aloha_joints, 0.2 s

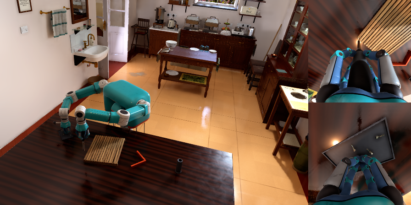R joints 66 41 -56 86 72 -95 -131, 520 -196 777, -1 1 -100, -100 -7 0, 0, tips 0 -6 124, 7 0 124, 0 5 124, -6 0 124. L joints 100 40 -69 57 -83 104 -107, 585 195 997, -3 -1 -100, -83 -56 3, 22, tips 0 20 122, 19 0 122, 0 -16 122, -16 0 122. Torso joints 340. Base. Camera 1261 1415 2069, -66 -57 -49, -69 72 8
[1.748, 0.703, -1.198, 0.995, -1.444, 1.807, -1.868, 0.18, 0.000, 0.020, 0.122, 0.019, 0.000, 0.122, 0.000, -0.016, 0.122, -0.016, 0.000, 0.122, 1.148, 0.719, -0.970, 1.506, 1.265, -1.655, -2.282, 0.00, 0.000, -0.006, 0.124, 0.007, 0.000, 0.124, 0.000, 0.005, 0.124, -0.006, 0.000, 0.124, 0.340, 0.000, 0.000, 0.000]

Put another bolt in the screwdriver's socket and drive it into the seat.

[1.724, 0.727, -1.160, 1.127, -1.420, 1.741, -1.734, 0.06, -0.001, -0.003, 0.109, -0.014, 0.000, 0.098, -0.005, 0.012, 0.103, 0.014, -0.001, 0.101, 1.158, 0.724, -0.961, 1.509, 1.278, -1.666, -2.282, 0.00, 0.000, 0.008, 0.116, -0.013, 0.000, 0.112, 0.000, -0.014, 0.111, 0.013, 0.000, 0.112, 0.340, 0.000, 0.000, 0.000]
